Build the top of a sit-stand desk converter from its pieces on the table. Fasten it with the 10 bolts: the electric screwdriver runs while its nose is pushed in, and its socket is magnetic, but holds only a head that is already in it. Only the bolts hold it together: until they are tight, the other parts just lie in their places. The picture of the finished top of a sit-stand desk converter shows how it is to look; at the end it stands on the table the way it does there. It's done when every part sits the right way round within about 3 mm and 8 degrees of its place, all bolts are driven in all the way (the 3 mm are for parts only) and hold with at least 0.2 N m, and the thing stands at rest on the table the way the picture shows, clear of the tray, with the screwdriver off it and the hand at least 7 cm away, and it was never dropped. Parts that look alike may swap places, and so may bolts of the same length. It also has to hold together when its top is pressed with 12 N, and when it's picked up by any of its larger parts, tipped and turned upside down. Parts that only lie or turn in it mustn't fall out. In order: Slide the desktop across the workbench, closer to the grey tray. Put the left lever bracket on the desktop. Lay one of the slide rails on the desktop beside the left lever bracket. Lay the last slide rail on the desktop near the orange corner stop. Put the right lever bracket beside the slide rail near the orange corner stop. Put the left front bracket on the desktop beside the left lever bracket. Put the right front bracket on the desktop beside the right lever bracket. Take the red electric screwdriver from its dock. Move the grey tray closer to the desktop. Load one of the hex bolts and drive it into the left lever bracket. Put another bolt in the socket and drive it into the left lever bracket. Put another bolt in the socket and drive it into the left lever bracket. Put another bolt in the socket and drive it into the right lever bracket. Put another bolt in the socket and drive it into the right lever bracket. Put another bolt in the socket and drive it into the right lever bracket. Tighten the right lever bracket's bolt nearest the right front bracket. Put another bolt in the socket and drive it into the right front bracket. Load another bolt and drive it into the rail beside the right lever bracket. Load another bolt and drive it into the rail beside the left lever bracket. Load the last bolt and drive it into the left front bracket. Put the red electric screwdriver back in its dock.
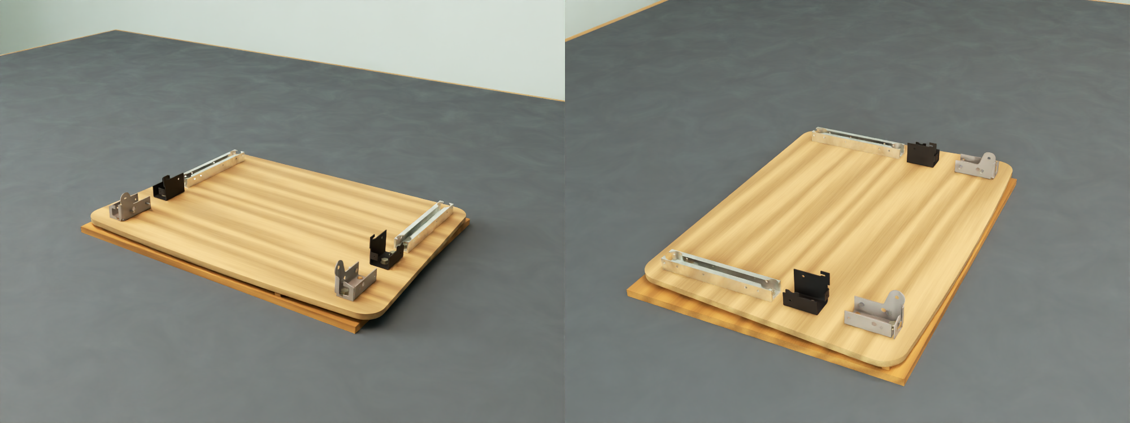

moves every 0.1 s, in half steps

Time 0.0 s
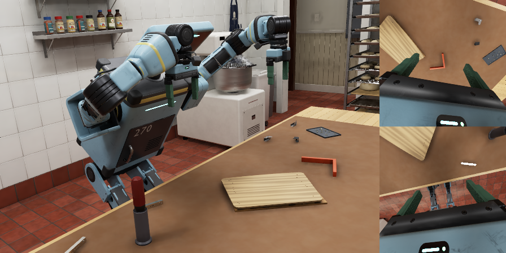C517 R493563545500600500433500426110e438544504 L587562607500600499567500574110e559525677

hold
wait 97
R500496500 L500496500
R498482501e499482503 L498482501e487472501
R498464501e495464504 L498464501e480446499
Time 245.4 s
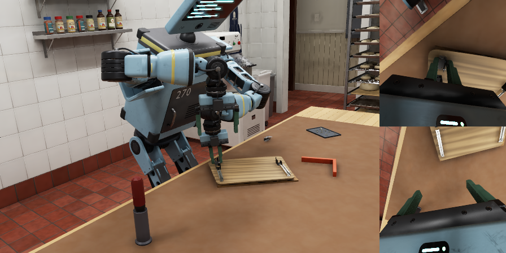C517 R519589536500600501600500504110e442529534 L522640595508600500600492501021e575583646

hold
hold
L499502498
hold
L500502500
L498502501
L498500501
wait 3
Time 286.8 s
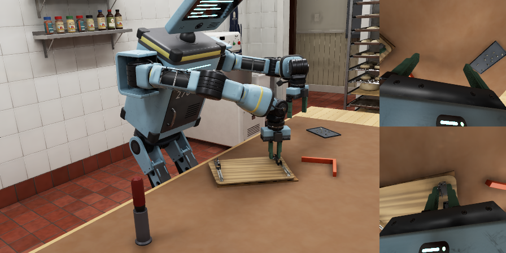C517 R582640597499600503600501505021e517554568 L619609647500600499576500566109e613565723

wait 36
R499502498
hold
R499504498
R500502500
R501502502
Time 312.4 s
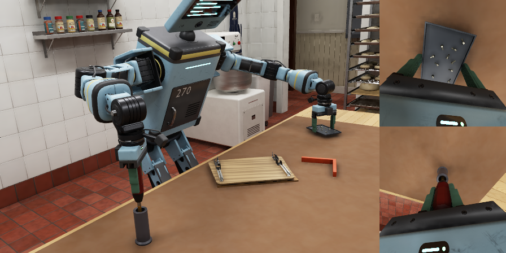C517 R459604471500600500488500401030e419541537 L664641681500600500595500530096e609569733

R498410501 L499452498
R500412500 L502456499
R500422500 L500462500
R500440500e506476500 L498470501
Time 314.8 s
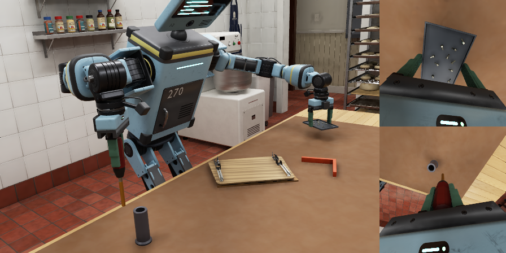C517 R451581461500600500488500401030e411534528 L655630671500600500595500530096e601564724

hold
hold
hold
hold
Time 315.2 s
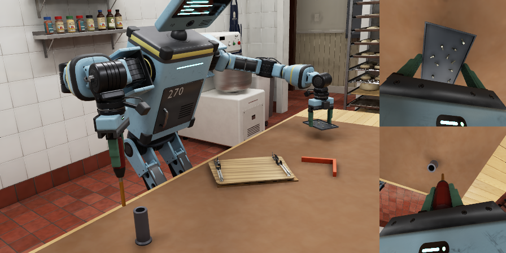C517 R451581461500600500488500401030e411534528 L655630671500600500595500530096e601564724

hold
hold
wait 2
L495494498
L488494492
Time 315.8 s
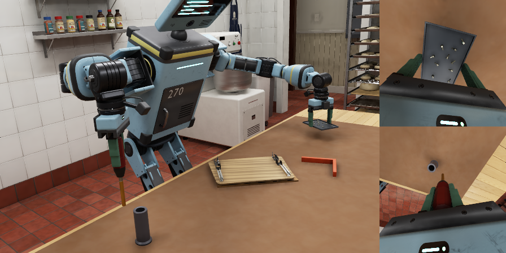C517 R451581461500600500488500401030e411534528 L655630670500600500595500530096e601564725

L478494487
L470494484
L464494479
L458494475
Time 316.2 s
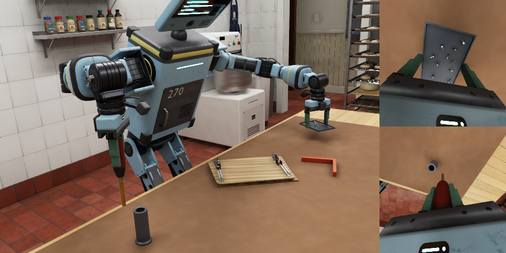C517 R451581461500600500488500401030e411534528 L649630667500600500595500530096e600565726

L452496469
L446496465
L443496464
L443496464
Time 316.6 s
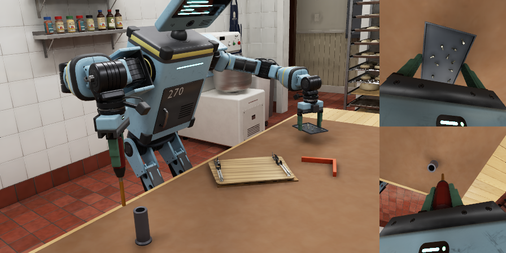C517 R451581461500600500488500401030e411534528 L637631659500600500595500530096e600566726

L446498465
L447500467
L452504471
L460508475e502504489
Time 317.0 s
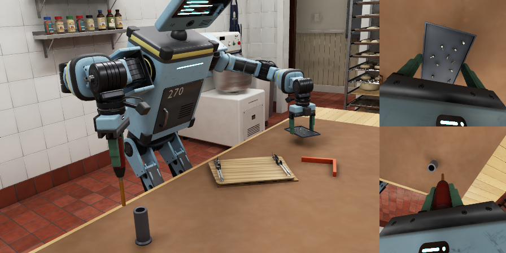C517 R451581461500600500488500401030e411534528 L626632652500600500595500530096e600569724

L469512482
L477516485
L484522493
L493522498
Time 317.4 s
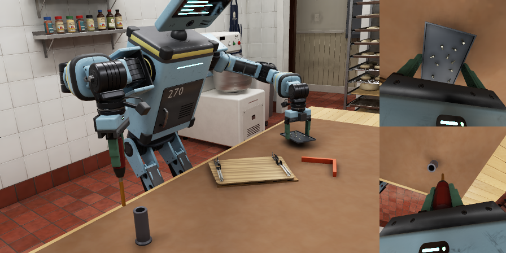C517 R451581461500600500488500401030e411534528 L621637649500600499595500530096e600571722

L498520501
L498516501
L500508500
L500502500
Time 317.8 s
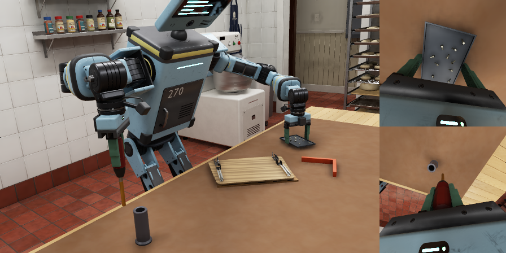C517 R451581461500600500488500401030e411534528 L621642649500600500595500530096e599573721

hold
hold
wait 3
L500496500500498500500
L500500500
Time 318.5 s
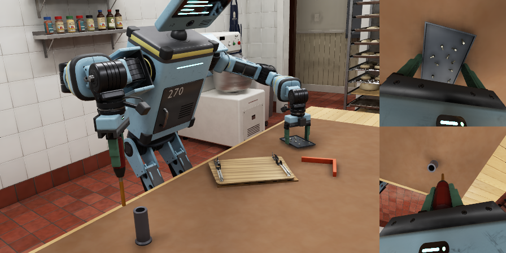C517 R451581461500600500488500401030e411534528 L621642649500600500595500531096e599573721

L500502500
L499502503
L499500503
L500500500
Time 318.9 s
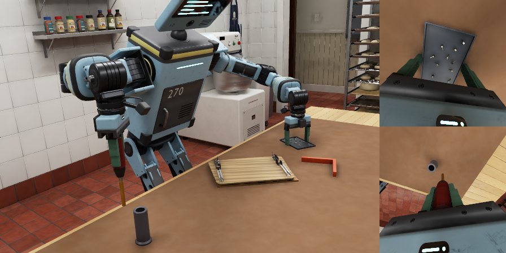C517 R451581461500600500488500401030e411534528 L621644649500600499595500531096e599573721

L500502500
L500494500
hold
hold
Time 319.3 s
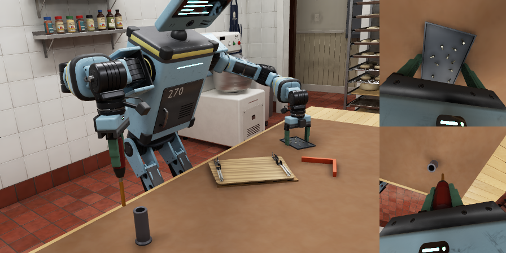C517 R451581461500600500488500401030e411534528 L621644649500600500595500531096e599573721

hold
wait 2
L498500501500500500514
L500498500
hold
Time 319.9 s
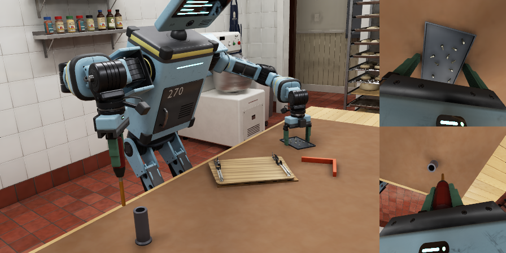C517 R451581461500600500488500401030e411534528 L621644649500600499595500531105e599573721

hold
hold
hold
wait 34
L500494500
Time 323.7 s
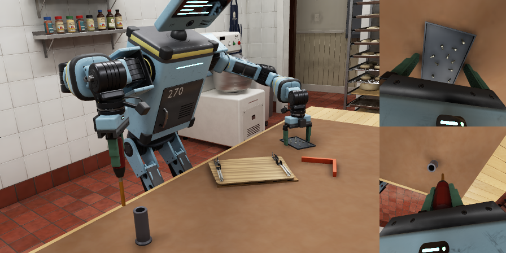C517 R450581461500600500488500401030e411534528 L621644649500600500595500531110e599573721

L501490502500502500494
L500482500500508500500
L499476498500518500483
L503476497500538500500
